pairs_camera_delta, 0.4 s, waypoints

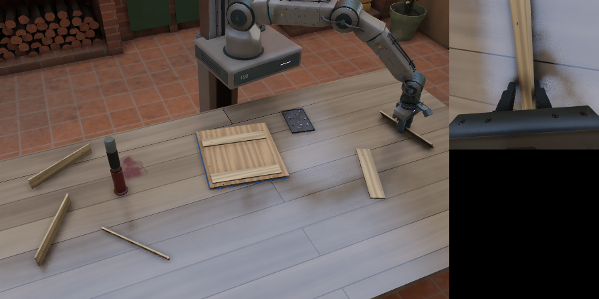R 713 -87 1721, 15 67 72, -82 49 -29, 31. Base. Camera 1097, 0 -75 -66

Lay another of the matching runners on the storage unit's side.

position x=-3 y=+2 z=+0 rotation rx=-5.2 ry=-5.4 rz=+6.1 grip=+8 | base forward=+0 left=+0 turn_left=+0.0
